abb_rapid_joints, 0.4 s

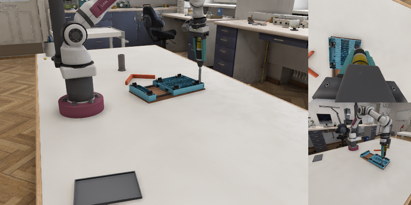R joints -1 44 70 -17 67 -31, 535 16 917, 15 3 -99, 22 -98 1, 33. Camera -106 -1009 1186, 35 86 -38, 93 -38 0
MoveAbsJ [-1.2,44.2,69.9,-17.2,67.2,-30.7], vmax, fine, tool0;
g_MoveTo 33.4;

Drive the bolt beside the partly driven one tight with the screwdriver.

MoveAbsJ [0.0,35.1,89.9,-6.4,44.3,-28.1], vmax, fine, tool0;
g_MoveTo 0.8;
